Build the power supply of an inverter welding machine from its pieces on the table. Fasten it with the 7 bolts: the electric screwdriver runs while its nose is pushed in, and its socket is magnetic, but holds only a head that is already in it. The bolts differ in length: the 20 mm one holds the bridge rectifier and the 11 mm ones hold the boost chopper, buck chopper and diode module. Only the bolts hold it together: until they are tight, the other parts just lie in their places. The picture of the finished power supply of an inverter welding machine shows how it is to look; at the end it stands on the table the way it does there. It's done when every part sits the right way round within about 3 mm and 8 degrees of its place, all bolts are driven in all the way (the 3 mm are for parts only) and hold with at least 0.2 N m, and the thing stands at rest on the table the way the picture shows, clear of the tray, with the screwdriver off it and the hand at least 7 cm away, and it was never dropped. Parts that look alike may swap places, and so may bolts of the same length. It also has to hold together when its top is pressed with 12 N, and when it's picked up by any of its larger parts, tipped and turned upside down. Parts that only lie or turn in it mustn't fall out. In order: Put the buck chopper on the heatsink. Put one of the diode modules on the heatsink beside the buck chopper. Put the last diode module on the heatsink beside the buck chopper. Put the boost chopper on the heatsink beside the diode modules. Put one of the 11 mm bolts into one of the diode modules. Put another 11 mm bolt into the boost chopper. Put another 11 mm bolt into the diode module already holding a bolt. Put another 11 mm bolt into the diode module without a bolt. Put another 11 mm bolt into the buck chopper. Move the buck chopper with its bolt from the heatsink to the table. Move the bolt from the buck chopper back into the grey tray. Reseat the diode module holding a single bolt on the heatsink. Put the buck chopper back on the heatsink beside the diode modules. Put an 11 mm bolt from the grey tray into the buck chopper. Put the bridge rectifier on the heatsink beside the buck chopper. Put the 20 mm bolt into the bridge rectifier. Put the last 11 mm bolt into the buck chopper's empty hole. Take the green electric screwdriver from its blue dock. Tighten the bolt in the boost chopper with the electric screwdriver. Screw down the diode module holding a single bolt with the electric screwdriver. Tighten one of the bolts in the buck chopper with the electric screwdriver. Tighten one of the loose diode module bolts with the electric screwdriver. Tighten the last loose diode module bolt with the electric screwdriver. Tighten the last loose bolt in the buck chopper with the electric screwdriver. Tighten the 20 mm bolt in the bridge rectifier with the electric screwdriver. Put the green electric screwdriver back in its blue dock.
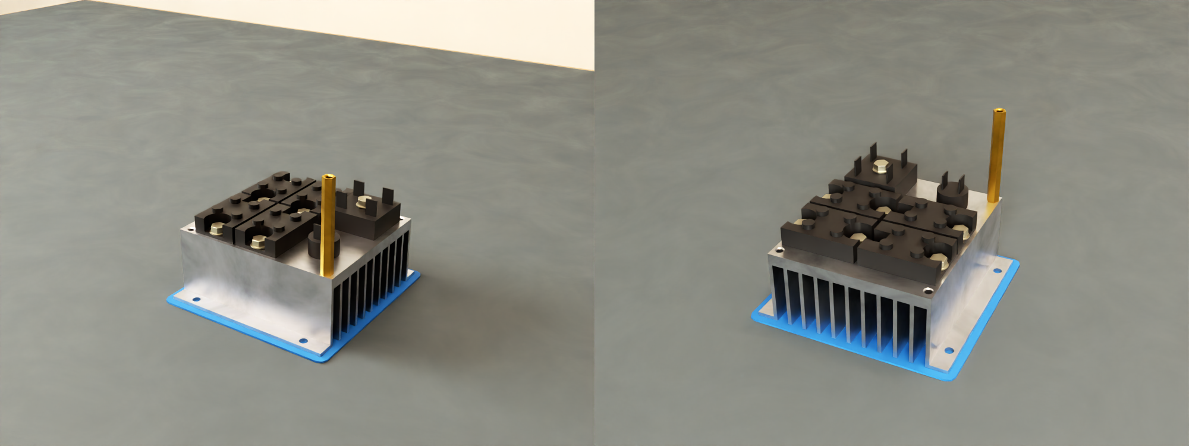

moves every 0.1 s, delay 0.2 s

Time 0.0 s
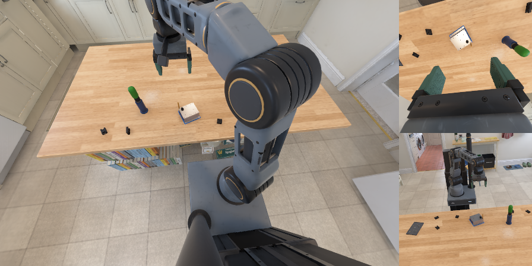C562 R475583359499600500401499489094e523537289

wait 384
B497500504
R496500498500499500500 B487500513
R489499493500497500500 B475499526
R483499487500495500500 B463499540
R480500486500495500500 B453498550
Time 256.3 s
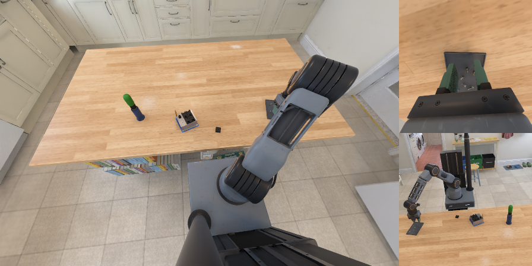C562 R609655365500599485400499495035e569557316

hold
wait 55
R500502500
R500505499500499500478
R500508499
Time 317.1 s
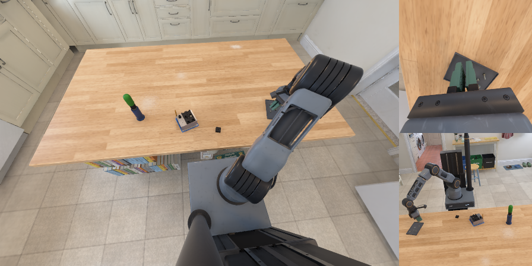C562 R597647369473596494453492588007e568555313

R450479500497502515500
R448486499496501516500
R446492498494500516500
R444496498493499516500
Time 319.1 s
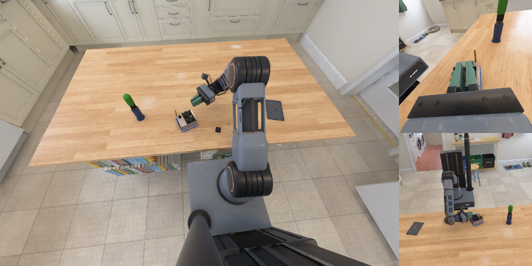C562 R486636366418515445444500583007e531568335

R496509500
R499506500
R500504500
hold
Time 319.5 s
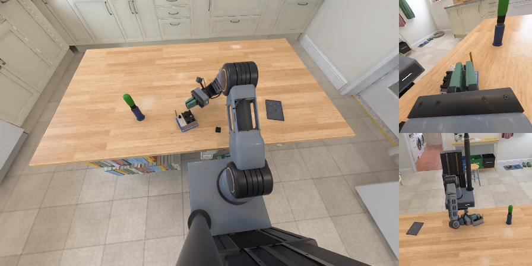C562 R480641366419509442442501582007e528574338

R500501500
hold
hold
hold
hold
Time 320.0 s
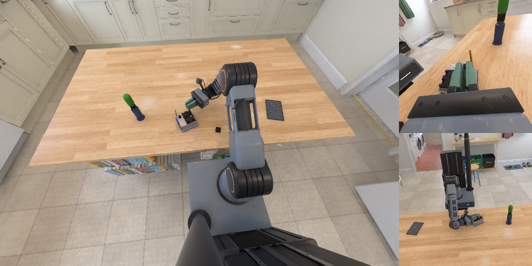C562 R480642366419509443442501582007e528575339

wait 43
R500501500
R500503500
R500506500
R500507501
R500507501
R500506500
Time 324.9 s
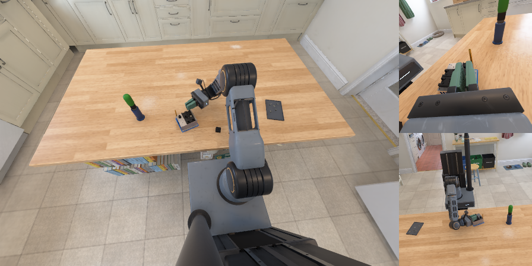C562 R480643366419509443442501582007e527576339

R500504500
R500503500
R500503500
hold
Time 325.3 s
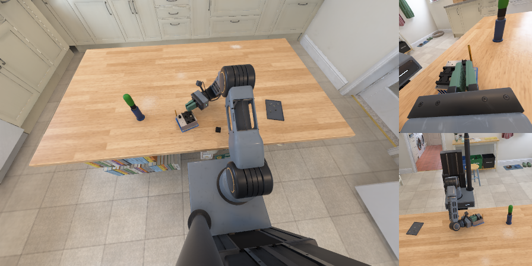C562 R480646366419509443442501582007e527578340

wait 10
R500501500
R500499500
hold
R500499499
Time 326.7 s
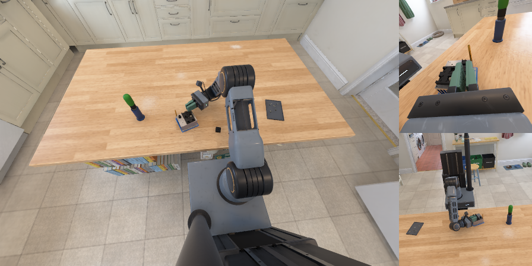C562 R480646367419509443442501582007e527578340

hold
R500501500
R500503500
R500503500
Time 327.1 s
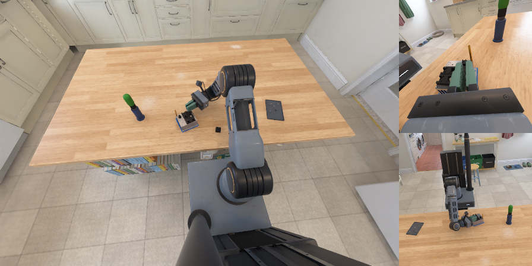C562 R480646366419509443442501582007e527577340

hold
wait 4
R500500500500500501500
hold
hold
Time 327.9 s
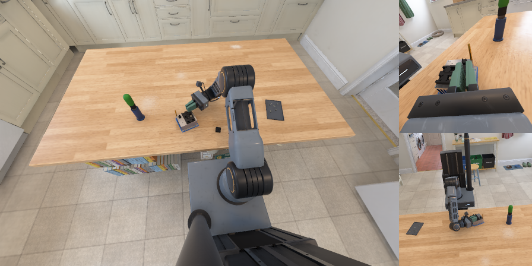C562 R480647366419509443442501582007e527578340

R500500500500500500523
hold
hold
hold
hold
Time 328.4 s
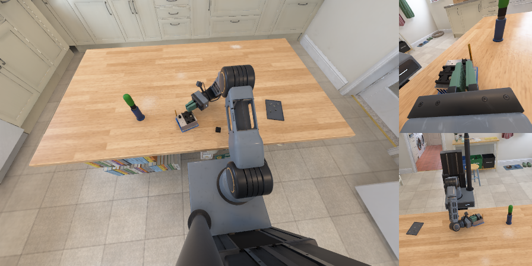C562 R480647366419509442442500582010e527578340

hold
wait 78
R500499500
R500497500
R501494500501500500500
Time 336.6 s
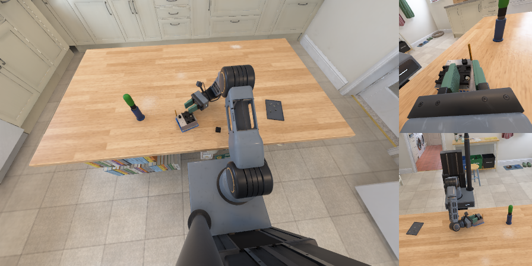C562 R480647366419509443442500582030e527578340

R505490500502500499500
R513488500505501498504
R523488500509502496500
R534487501512502494500
